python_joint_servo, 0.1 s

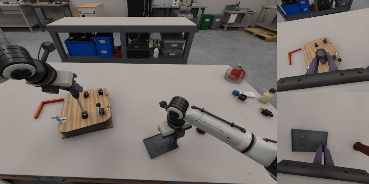R joints 49 28 -65 97 48 -101 38, 450 -155 24, 5 -13 -99, 34 -93 14, 8. L joints 80 64 -74 117 60 -76 54, 553 287 255, 60 0 -80, 0 -100 0, 31. Torso joints 375. Base. Camera 155 3 592, 76 2 -66, 3 -100 0
right.servo_j([0.848, 0.484, -1.130, 1.687, 0.844, -1.765, 0.662])
right.gripper.move(0.008)
left.servo_j([1.403, 1.118, -1.296, 2.049, 1.045, -1.321, 0.946])
left.gripper.move(0.031)
torso.move(0.375)
base.move(0.000, 0.000, 0.000)

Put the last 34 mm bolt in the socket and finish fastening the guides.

right.servo_j([0.843, 0.482, -1.135, 1.686, 0.834, -1.758, 0.667])
right.gripper.move(0.009)
left.servo_j([1.404, 1.119, -1.294, 2.051, 1.046, -1.322, 0.946])
left.gripper.move(0.021)
